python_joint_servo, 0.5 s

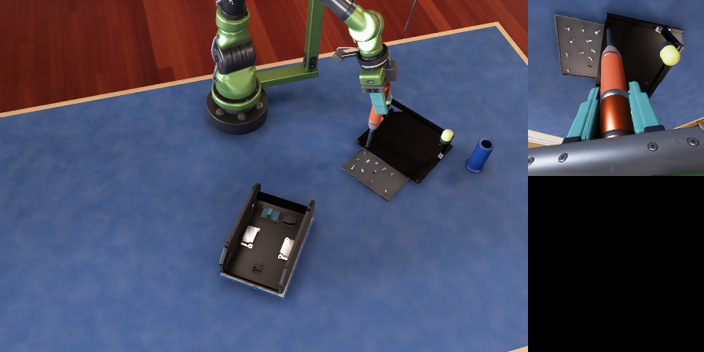R joints -10 1 46 122 -13 43 -9, 217 313 177, 20 28 -94, -82 57 0, 34. Camera 962 -178 1086, -55 15 -82, 26 97 0
arm.servo_j([-0.166, 0.010, 0.808, 2.136, -0.218, 0.745, -0.160])
arm.gripper.move(0.034)

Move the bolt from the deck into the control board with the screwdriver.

arm.servo_j([-0.160, -0.039, 0.795, 2.121, -0.180, 0.805, -0.227])
arm.gripper.move(0.000)
